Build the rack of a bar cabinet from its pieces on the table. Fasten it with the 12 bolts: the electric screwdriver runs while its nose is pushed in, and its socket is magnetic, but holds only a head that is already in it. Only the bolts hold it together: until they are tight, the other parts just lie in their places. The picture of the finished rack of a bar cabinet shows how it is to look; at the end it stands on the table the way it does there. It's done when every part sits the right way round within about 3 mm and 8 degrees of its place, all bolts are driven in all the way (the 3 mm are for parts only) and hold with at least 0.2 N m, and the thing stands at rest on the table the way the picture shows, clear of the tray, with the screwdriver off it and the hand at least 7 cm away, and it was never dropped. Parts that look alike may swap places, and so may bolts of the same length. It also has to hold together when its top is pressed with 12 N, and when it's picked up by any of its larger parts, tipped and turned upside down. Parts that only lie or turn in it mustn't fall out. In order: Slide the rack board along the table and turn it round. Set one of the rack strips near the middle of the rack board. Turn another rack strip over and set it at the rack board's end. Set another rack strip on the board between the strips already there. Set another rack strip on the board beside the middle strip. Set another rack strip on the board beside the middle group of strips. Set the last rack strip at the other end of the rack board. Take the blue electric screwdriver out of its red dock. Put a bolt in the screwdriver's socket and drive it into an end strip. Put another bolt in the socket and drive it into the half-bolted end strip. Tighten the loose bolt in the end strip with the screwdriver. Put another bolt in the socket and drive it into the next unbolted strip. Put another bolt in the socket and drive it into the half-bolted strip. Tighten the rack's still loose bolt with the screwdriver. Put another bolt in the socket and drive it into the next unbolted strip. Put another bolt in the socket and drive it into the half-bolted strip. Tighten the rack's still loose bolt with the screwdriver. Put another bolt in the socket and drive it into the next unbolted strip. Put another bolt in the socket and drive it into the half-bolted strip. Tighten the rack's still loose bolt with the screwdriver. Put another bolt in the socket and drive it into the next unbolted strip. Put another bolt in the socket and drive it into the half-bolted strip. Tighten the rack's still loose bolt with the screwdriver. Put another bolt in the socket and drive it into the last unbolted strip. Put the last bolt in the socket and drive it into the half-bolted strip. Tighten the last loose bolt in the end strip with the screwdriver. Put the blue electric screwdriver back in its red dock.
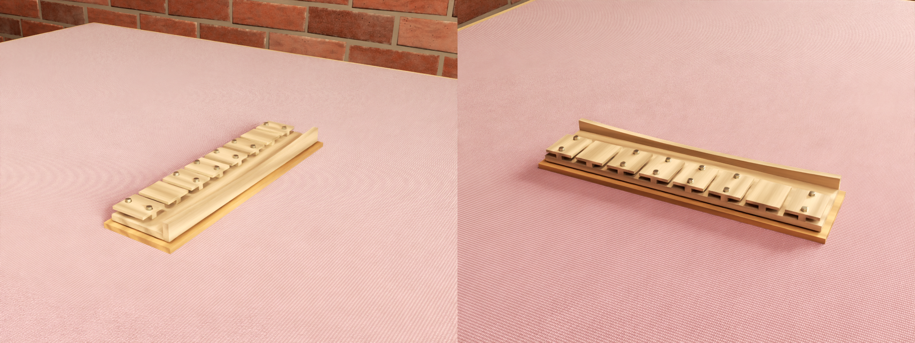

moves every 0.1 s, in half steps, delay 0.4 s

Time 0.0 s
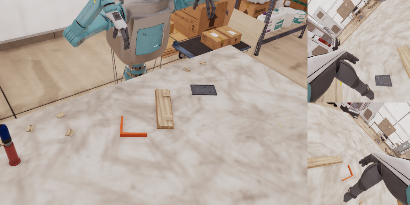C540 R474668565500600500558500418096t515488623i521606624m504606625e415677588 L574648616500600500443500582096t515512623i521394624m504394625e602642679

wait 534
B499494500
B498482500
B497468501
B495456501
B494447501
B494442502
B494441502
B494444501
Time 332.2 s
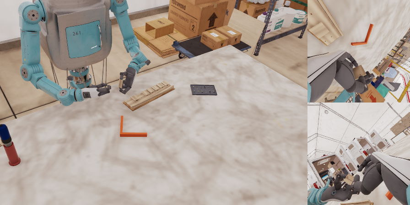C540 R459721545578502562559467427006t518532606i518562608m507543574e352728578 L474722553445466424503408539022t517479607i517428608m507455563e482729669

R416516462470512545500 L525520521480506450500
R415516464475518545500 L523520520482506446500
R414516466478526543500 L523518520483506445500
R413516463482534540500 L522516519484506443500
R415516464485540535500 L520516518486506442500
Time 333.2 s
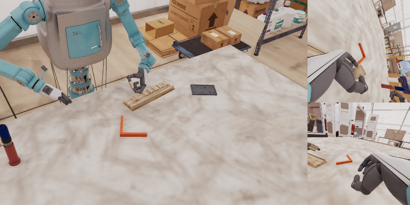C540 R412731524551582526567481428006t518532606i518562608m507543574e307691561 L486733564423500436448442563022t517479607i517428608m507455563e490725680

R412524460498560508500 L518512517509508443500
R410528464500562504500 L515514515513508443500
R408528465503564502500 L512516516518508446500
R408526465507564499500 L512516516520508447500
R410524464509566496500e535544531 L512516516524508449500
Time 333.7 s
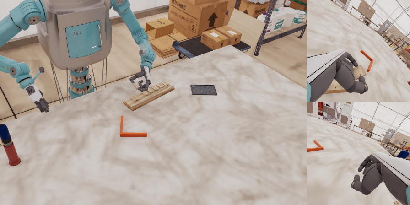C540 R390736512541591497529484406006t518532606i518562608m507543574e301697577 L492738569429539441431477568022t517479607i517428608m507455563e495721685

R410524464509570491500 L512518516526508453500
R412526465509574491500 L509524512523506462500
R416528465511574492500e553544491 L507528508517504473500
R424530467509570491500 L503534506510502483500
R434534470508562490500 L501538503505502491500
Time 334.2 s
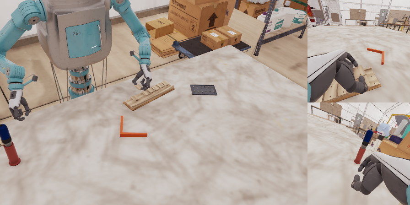C540 R366742502534592478474487404006t518532606i518562608m507543574e307710590 L496744574455578456430500572022t517479607i517428608m507455563e498720685

R452536480507548492500 L499538502
R470538488506534497500 L500534500
R485534494503518499500e517508491 L500524500
R495524497 L500514500
R499514502 L500506500
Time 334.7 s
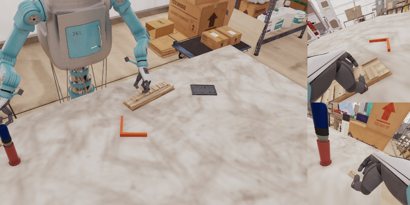C540 R345748492524591466423497437006t518532606i518562608m507543574e320720589 L499752576473591469434506575022t517479607i517428608m507455563e498721683

L500502500
R500502500
hold
hold
hold
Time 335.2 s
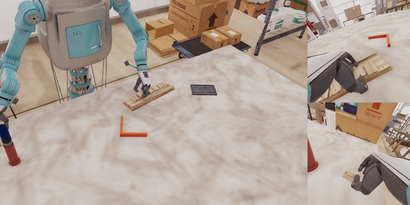C540 R340754490520591464414500449006t518532606i518562608m507543574e324722587 L499758576473591469434505575022t517479607i517428608m507455563e496722683

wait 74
Lt499495498
hold
hold
hold
hold
hold
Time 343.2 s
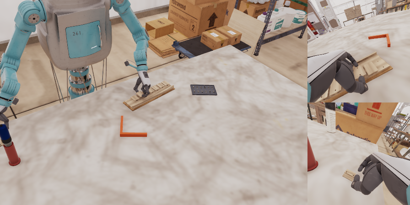C540 R340755490520591465414500449006t518532606i518562608m507543574e324722587 L499758576473591469434505575022t516479606i517428608m507455563e496722683

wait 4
Lt500496499
L500502500498500499500
L500502500496500500500
L500504500492502502500
L501508503490502501500
L501510503491500500500
L500508500493500501500
L498506499
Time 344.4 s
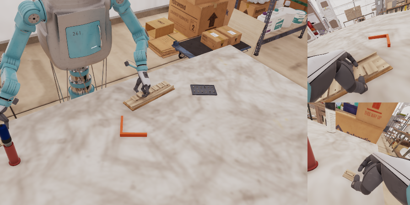C540 R340755490520591465414500449006t518532606i518562608m507543574e324722587 L499758576473591468434507575022t516479606i517428608m507455563e496722684

L500504500
L500502500
hold
Lt501495499
hold
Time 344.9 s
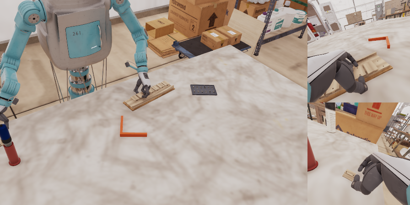C540 R340755490520591465414500449006t518532606i518562608m507543574e324722587 L499760576472588462434511575022t516479606i517428608m507455563e494722686

hold
hold
hold
hold
hold
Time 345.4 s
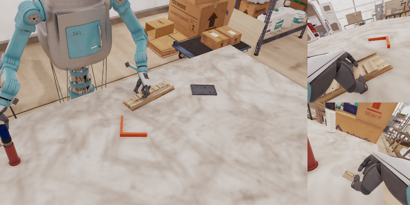C540 R340755490520591465414500449006t518532606i518562608m507543574e324722587 L499760576472588462434511575022t516479607i517428608m507455563e494722686

hold
Lt500497499i500503499
Lt500499500i500501500
Lt500501500i500499500
Lt500502500i500498500
Lt500503500i500497500
Lt500503500i500497500
Lt499504501i499496500m500501504
Lt499503500m500502507
Lm500502507
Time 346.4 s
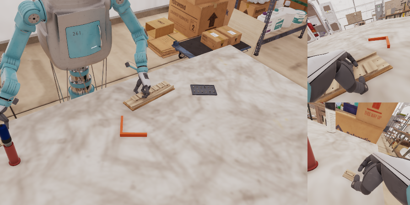C540 R340755490520591465414500449006t518532606i518562608m507543574e324722587 L499760576472588462434511575024t516480607i517427608m507455563e494722686

Lm500500506
Lm500500505
hold
hold
hold
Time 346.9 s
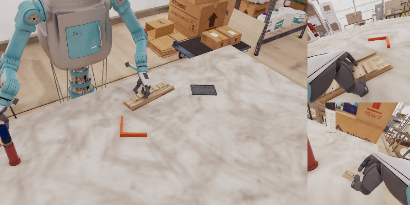C540 R340755490520591465414500449006t518532606i518562608m507543574e324722587 L499760576472588462434511575029t516484607i516422608m507457570e494722686

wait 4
L500498500
L500496500
L503490502
L505484507
L508478514
L512476520
L514476524
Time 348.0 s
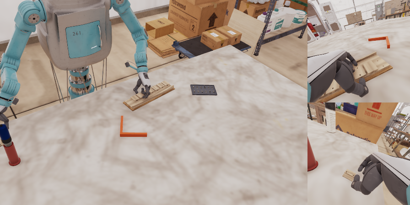C540 R340755490520591465414500449006t518532606i518562608m507543574e324722587 L499760576472588462434511575029t515484607i516422608m507457574e495722686

L514478524
L512484520
L508488514
hold
hold
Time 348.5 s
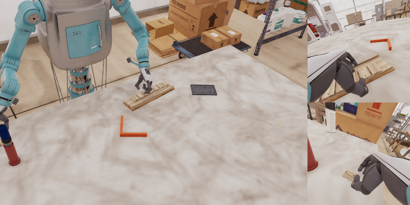C540 R340755490520591465414500449006t518532606i518562608m507543574e324722587 L501754580472588462434511575029t515484607i516422608m507457574e498719690

hold
L500500500
hold
hold
hold
hold
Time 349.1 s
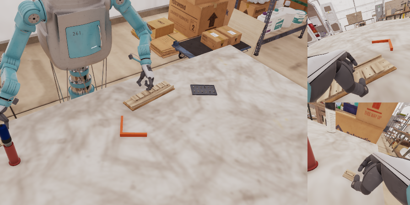C540 R340755490520591465414500449006t518532606i518562608m507543574e324722587 L503752583472588462434511575029t515484607i516422608m507457574e500717693

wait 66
R500504496
R501510489
R506516481500502500500
R507520474
R507526474
R505528478
R503524486
R502518492
R501512498
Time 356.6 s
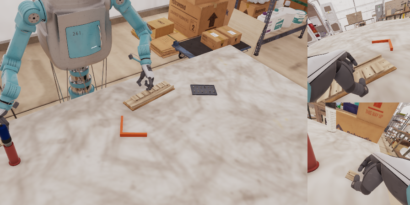C540 R341758486520591465413500450006t518532606i518562608m507543574e327722584 L503752583472588462434511575029t515484607i516422608m507457574e500717693

R500508500
hold
hold
hold
Rt499500500
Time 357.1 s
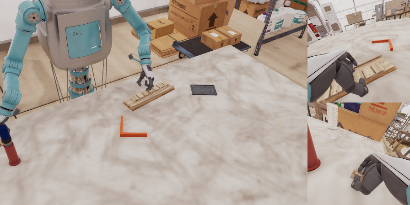C540 R342763482520591465413500450006t518532606i518562608m507543574e330723582 L503752583472588462434511575029t515484607i516422608m507457574e500717693

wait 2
Rt500502500i500498500
Rt500505500i500495500
hold
Ri501495500
Ri501495500
Rt500501500i501495500
Rt500502500i500501500
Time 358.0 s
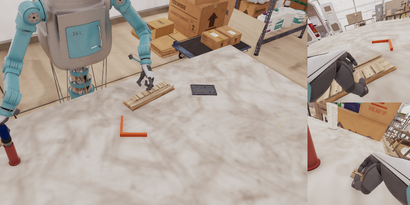C540 R342764483520591465413500450002t518534606i518559608m507543574e330723582 L503752583472588462434511575029t515484607i516422608m507457574e500717693

Rt500499500i500499499
Rt500501499i500497498m500500498
Rt500502498i500495497m500500497
Rt500503498m500500497
Rt500504498i501495498m500500497
Rm500500497
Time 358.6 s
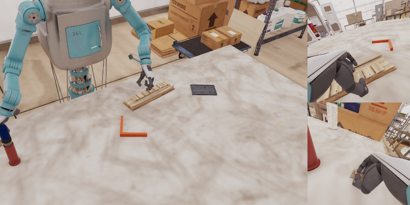C540 R342764483520591465413500450000t518536606i519555608m507543574e330723582 L503752583472588462434511575029t515484607i516422608m507457574e500717693

Rm500500497
Rm500500497
Rm500500497
Rm500500497
Rm500500497
Rm500501498
Rm500501498
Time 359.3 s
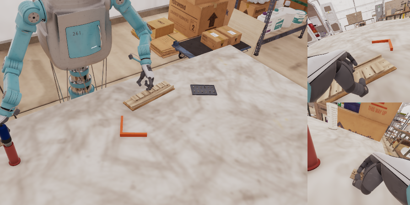C540 R342764483520591465413500450000t518536606i519554608m507543568e330723582 L503752583472588462434511575029t515484607i516422608m507457574e500717693

hold
Rm500501499
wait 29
R500496500 L500498500500498504500
R502488501 L498494499500496509500
R503478502501498498500 L497490496497492517500e503498499
R508470502504496497500 L494486494496488523500
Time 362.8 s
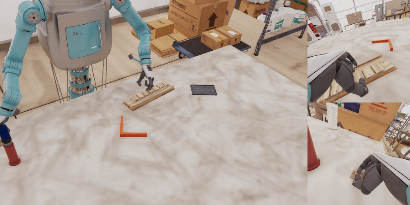C540 R342764483520591465413500450000t518536606i519554608m507545563e330723582 L503752583472588462434511575029t515484607i516422608m507457574e500717693

R520464509508488493500 L494482494497484530500
R537462516511480488500e479486493 L492478493498482536500
R553468525517470482500 L492476493498480537500
R564472529522460478500 L490478492498482537500
R576476533522454473500 L489480491498482537500
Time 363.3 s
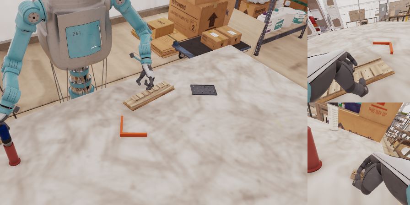C540 R343760483521592466414501449000t517536606i519554608m507545563e329722581 L502750583464584459429505571029t515484607i516422608m507457574e500717693

R584476538521452470500 L491480491498482537500
R587476541517452469500 L489482491498484540500
R585476540514452467500 L490480492499484538500
R584476542510452465500t501505498i501495497 L489480491499484538500
R584476542507454463500 L489480491499484538500
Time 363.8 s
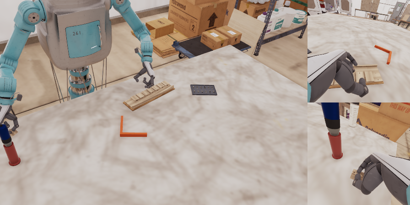C540 R358752491543590490434523428000t517536606i519554608m507545563e324719579 L499743580446567449421480558029t515484607i516422608m507457574e497719691

R584476542504456463500 L487482490498486540500
R585474540501460462500 L485482490498486540500
R587476541498462458500 L483484489499486538500
R586478543496464457500 L482486488501488539500
R587478541494468458500 L482488488500488541500
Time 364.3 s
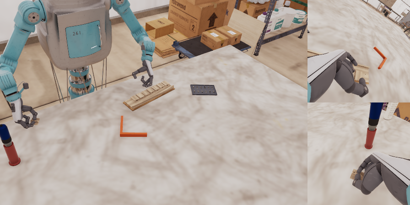C540 R381745503565573523480546413000t518536606i519554608m507545563e325719578 L496737578434545439425453546030t515484607i516422608m507457574e493722688

R588478540491470458500 L483488486500488541500
R587478541491474458500 L480490487501490539500
R589478542490478456500 L481488485501490539500
R588478544488482455500 L481488485500490541500
R588478544488484455500 L481488485500492541500
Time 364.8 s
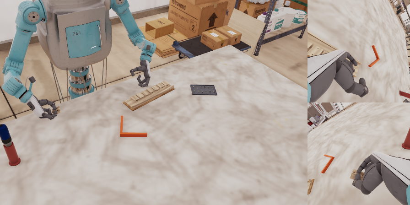C540 R405737515575548546527542413000t518536606i519554608m507545563e333723579 L491732574430519431442428539030t515484607i516422608m507457574e488725685

R589476542488488456500e560516524 L478488486500494541500
R589478542489492457500e541510516 L478488486501494539500
R586480543489496457500e528506511 L478488486502494538500
R586480543489498457500e529504509 L478488486501494535500
R586482543491502458500e538504510 L477490483501496528500
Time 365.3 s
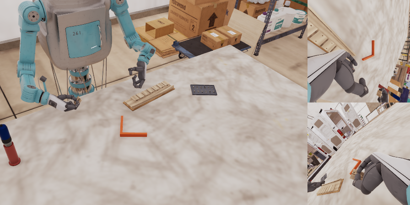C540 R428730528578522558556516419000t518536606i519554608m507545563e347729584 L486728570435493425470411534030t515484607i516422608m507457574e482728680

R583484544493504464500e543504510 L477494483499498518500
R576486544495504472500e541502509 L477496483500500509500e491502491
R571488542496502482500e537500507 L476498485e505498496
R561494538499502490500e526498503 L478498486e512498500
R548498533e516500500 L482498488
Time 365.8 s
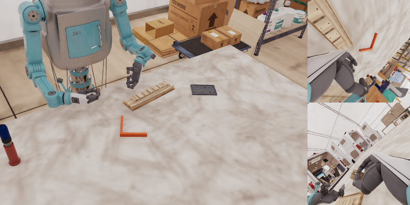C540 R451724539579497561560485421000t518536606i519554608m507545563e358731587 L481724566444473421499406533030t515484607i516422608m507457574e476730676

R530500524 L487498490e504500497
R519500515500500500500e505498496 L490500492
hold
hold
hold
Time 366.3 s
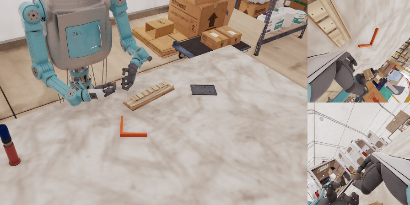C540 R469721550579486559555474420000t518536606i519554608m507545563e366731589 L475723562445471421503406533030t515484607i516422608m507457574e476730674

hold
hold
hold
hold
hold
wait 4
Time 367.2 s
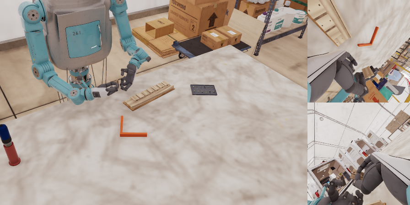C540 R471721552579486559555474420000t518536606i519554608m507545563e366731588 L474723561445471421502406533030t515484607i516422608m507457574e476730674

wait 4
L498500495497498501500
L497498485496498500500
L494496474493498501500e508500486
L491496467491496500500e515498485
L490496465491496500500
L488496468491496500500e505498482
R500500500 L487494474
L488498484498498499500e508496493
L491496491
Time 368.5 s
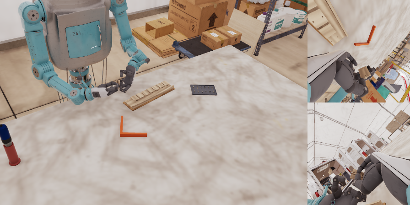C540 R471721552579486559555474420000t518536606i519554608m507545563e366731588 L473722556447467422502407538030t515484607i516422608m507457574e477730671

L497498498
hold
hold
L498500499
hold
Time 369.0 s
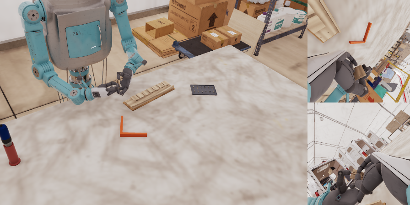C540 R471721552579486559555474420000t518536606i519554608m507545563e366731588 L470721550448464422500409542030t515484607i516422608m507457574e478729668

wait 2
Lt501496500i501505500
Lt501495500
Li501505500
Lt501496500i501505500
Lt500500499i500501500
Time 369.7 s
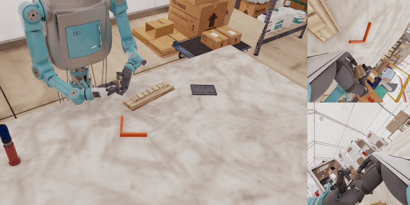C540 R471721552579486559555474420000t518536606i519554608m507545563e366731588 L469721550448464422501409542030t515484607i516422608m507457574e478730668

Lt500500499i500502499
Lt500498499i500504498m500500497
Lt500496499
Li501505499m500500497
Lt500495499i501505499m500500497
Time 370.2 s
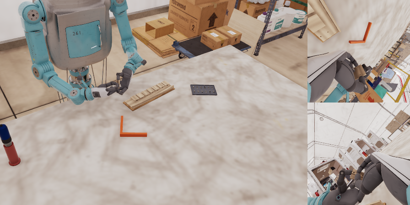C540 R471721552579486559555474420000t518536606i519554608m507545563e366731588 L469721550448464422501409542022t517480607i517428608m507457574e478730668

L500500500i501506499m500500497
Lm500500497
Lm500500497
Lm500500497
Lm500500497
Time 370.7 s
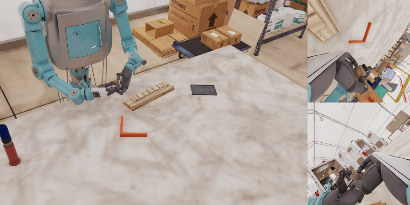C540 R471721552580486559555474420000t518536606i519554608m507545563e366731588 L469721550448464422501409542022t516479606i517428607m507457570e478730668

hold
Rt501505498 Lm500499498
hold
Lm500499499
Lm500499499
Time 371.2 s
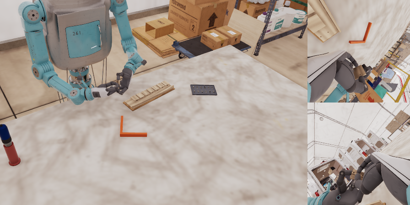C540 R471721552579486559555474420000t518536606i519554608m507545563e366731588 L469721550448464422501409542021t516479607i517428608m507457565e478730668

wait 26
Rt501504499i501496498
Rt500501499i500499499
Rt500499500i500501500
Rt500498500
Rt500497500i500502500
Rt500497500i500503500
Rt500495501i499507500m500499502
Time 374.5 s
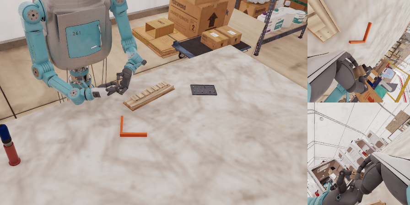C540 R471721552579486559555474420000t518536606i519554608m507545563e366731588 L469721550448464422501409542022t516479607i517428608m507455563e478730668

Rt500497500m500499506
Rm500498507
Ri499502500m500499507
Rm499500506
hold
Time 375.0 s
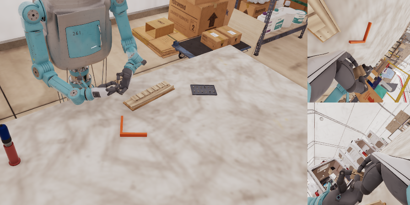C540 R471721552579486559555474420005t518532606i519559608m507544564e366731588 L469721550448464422501409542022t516479607i517428608m507455563e478730668

hold
hold
Rt500500501
L505502503
R498500499 L510504506
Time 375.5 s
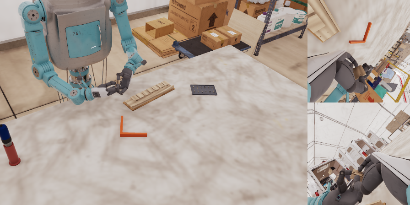C540 R471721552579486559555474420007t518531606i518562608m506543573e366731588 L469721550448464422501409542022t516479607i517428608m507455563e478730668

R493496496t500501500 L517508510
R489494491 L523510513497500496500
R480492487497500501500e477498480 L527514517493502487500
R471492482492498502500t500497500i500503500 L531518519490506476500
R463494480483496506500t499491501i499508500e456490460 L527522517486510460500
R457496478473494512500t498487500i498513499 L522524514483512445500
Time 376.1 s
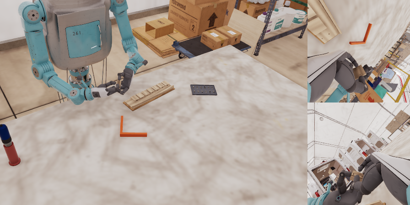C540 R471721551579486559555474420007t518531607i518563608m506543573e366731588 L471722551448464422501409542022t516479607i517429608m507455563e479729669

R452496476462490520500t497488501i498512500 L517526511480512434500
R447498475451488526500t499492500i499508500 L515526510479512427500
R444502473448492533500 L513526510481512423500
R439506473447496537500 L512524511485510421500
R436506476451502539500 L509520512491510422500
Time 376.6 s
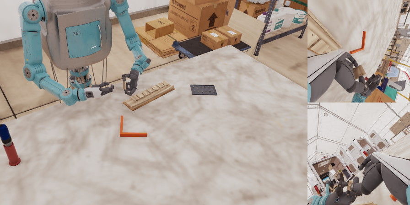C540 R463720547578498562558468425018t517524607i517570608m506543574e356729580 L478727556434473429478417551022t516479607i517429608m507455563e485727673

R435506478456510542500 L508518511495510422500
R430506477462518543500 L506518510501510423500i501506497
R428508478468524542500 L504518509509510422500
R427510475477528538500 L504518509517512425500
R427512471487530536500 L505520507524512428500
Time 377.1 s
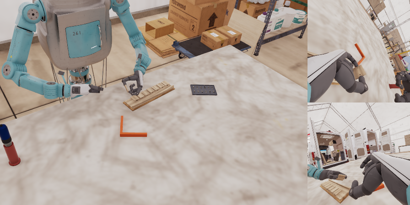C540 R447722540568548555573458446030t516516607i516578608m506543574e337717564 L481735559423516438438457566022t516479607i517429608m507455563e491725677

R427514466498532536500 L503526506529510436500t500496499
R427514466508534534500 L503530504529506443500
R434518470514532533500 L501536503523504458500
R446524474514526528500 L499542502517504473500
R463530480512520520500 L499544502510502485500
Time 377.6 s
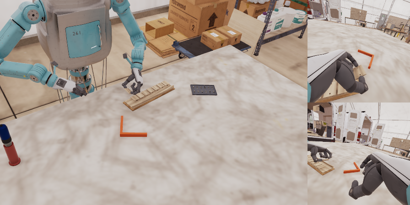C540 R427726532552581525574472439030t516516607i516578608m506543574e316700559 L483743562447569451430497572022t517479607i517429607m507455563e493724675

R477530487508514514500 L500540500
R490524497 L500530500
R498516499 L500520500
R500510500
hold
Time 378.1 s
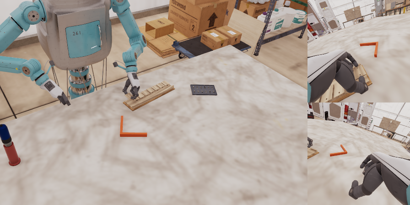C540 R411732524535591523560497420030t516516607i516578608m506543574e311694559 L484753564473591469434506575022t517479607i517429607m507455563e492725669

hold
hold
hold
hold
hold
